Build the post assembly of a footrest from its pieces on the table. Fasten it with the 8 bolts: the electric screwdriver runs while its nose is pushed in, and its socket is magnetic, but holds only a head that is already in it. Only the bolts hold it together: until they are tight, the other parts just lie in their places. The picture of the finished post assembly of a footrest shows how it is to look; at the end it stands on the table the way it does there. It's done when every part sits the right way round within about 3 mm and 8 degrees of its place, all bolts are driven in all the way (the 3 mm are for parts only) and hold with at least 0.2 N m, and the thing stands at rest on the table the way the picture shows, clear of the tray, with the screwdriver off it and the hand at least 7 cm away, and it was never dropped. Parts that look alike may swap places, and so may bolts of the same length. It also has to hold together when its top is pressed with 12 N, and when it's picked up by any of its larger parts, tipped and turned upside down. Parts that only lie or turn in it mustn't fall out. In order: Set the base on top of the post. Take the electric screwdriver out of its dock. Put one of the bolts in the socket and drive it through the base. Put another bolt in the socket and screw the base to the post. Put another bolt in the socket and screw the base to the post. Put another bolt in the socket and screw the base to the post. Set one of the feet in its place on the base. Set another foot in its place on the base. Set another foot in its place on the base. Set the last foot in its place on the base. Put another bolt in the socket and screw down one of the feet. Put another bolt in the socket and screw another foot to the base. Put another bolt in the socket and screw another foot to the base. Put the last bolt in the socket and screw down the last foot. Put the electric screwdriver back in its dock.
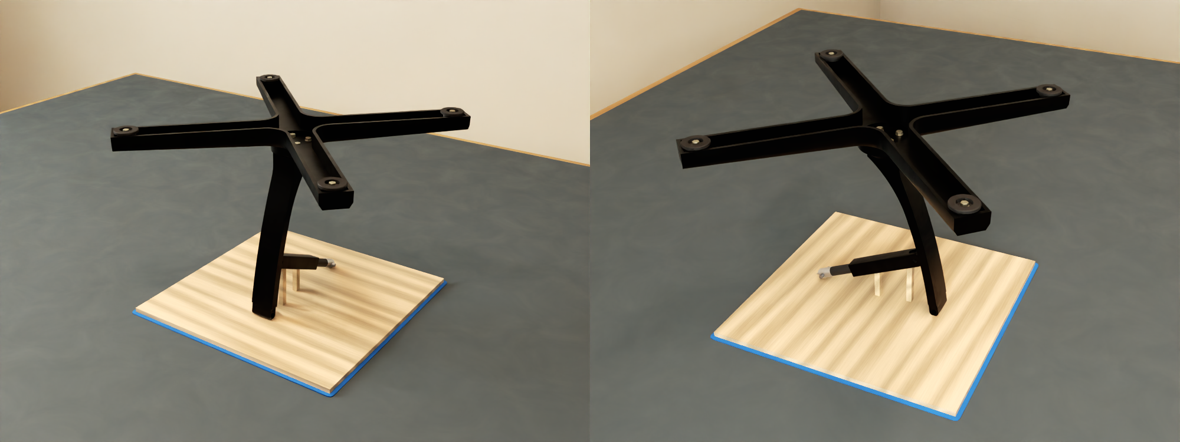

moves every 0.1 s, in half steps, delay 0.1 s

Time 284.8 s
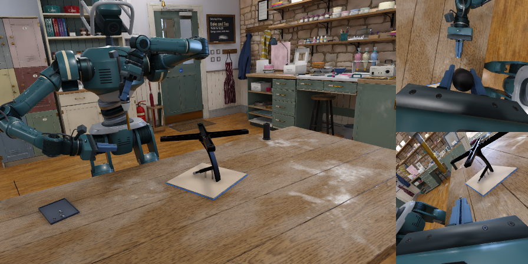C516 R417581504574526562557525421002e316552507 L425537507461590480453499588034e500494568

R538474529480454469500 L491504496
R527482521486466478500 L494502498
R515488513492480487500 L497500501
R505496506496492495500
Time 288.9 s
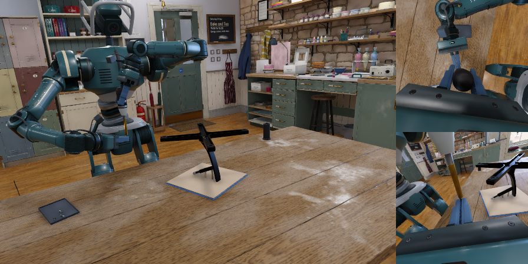C516 R424576509557522579581501442002e329554504 L423541506461590480452499588034e499496567

L499500502
L501500498
L500500500500518500500
L498500503500538500500
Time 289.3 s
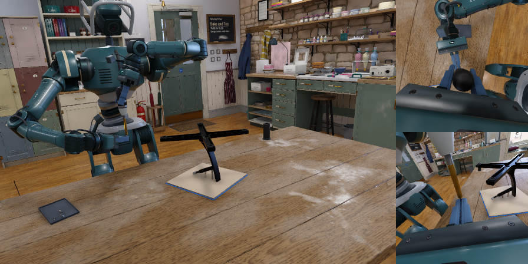C516 R424576509557522579581501441002e329554504 L423541506461590482456499590034e499496567

L498502506500552500500
L498502506500554500500
R500498500 L498500506500554500500
L500500507500556500500
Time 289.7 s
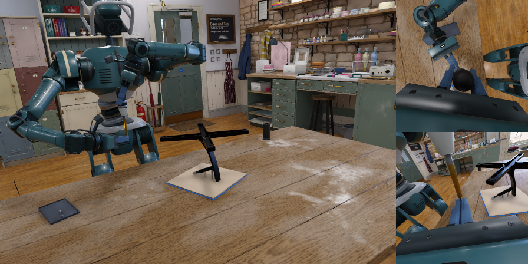C516 R424576509557522579581501442002e329554504 L422541507456590498492499600034e497501563

L500500507500556500500
L500500507500554500500
L501500506498554499500
L501500506500556500500
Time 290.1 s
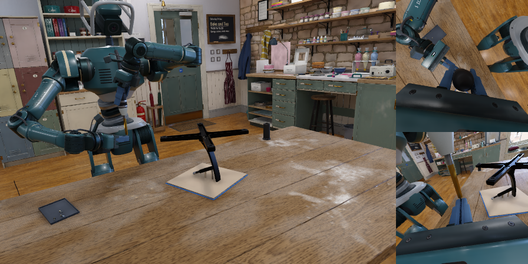C516 R424576509557522579581501442002e330554504 L422541508459590515532499595034e491503559

L501500506500556500500
L501498506499554502500
L503498507499554502500
L504498505499552502500
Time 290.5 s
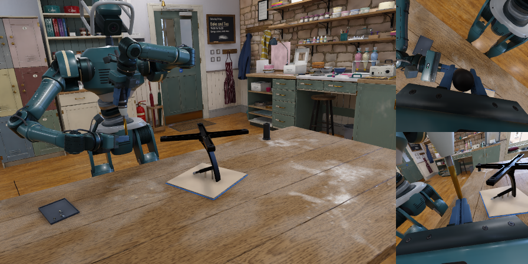C516 R424576509557522579581501442001e330554504 L422541509467590529566500575034e484503554

L503498502500538500500
L500500500
hold
hold
